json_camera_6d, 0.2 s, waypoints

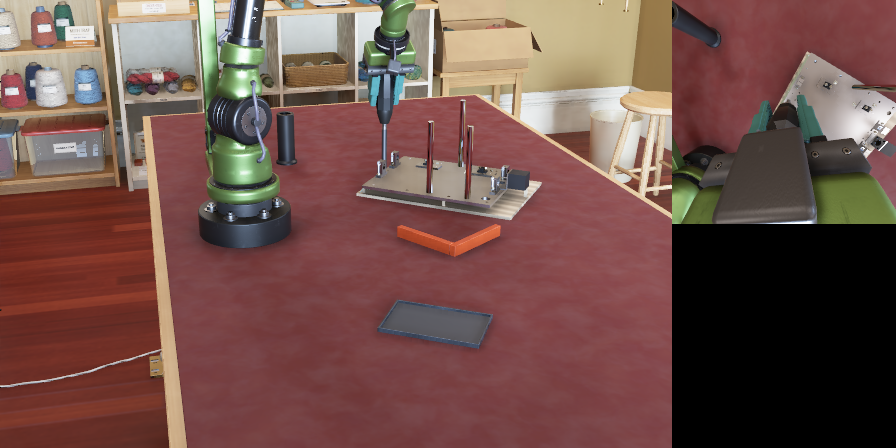R 98 -260 1816, -7 72 69, 98 -9 19, 37. Camera 617, -1 -93 -37
{"arm": {"position": [0.098, -0.260, 1.816], "rotation": [-0.196, -0.692, 0.695, 0.978, -0.085, 0.190], "gripper": 0.037}}

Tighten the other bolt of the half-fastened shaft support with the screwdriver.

{"arm": {"position": [0.098, -0.258, 1.817], "rotation": [-0.195, -0.692, 0.695, 0.978, -0.081, 0.193], "gripper": 0.020}}
